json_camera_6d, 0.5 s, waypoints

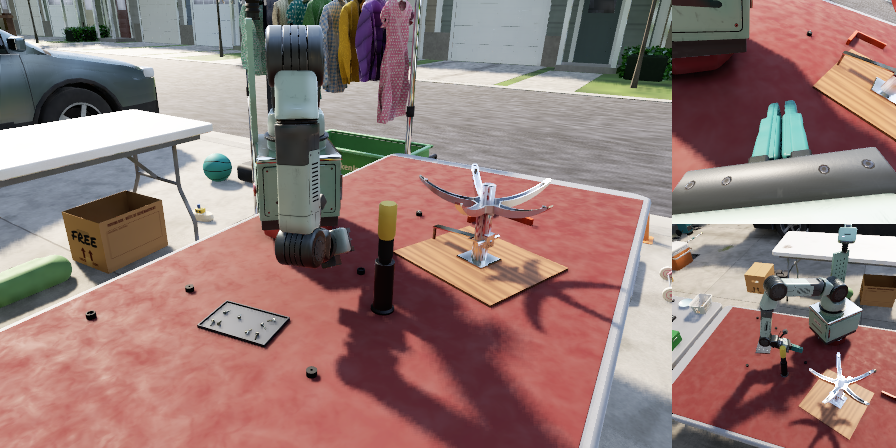R 16 43 1070, 35 1 93, 91 -25 -34, 6. Camera 548, 1 -92 -40
{"arm": {"position": [0.016, 0.043, 1.070], "rotation": [-0.225, -0.969, 0.097, 0.907, -0.245, -0.341], "gripper": 0.006}}

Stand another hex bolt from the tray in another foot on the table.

{"arm": {"position": [0.029, 0.046, 1.098], "rotation": [0.091, -0.985, -0.146, 0.875, 0.149, -0.461], "gripper": 0.000}}
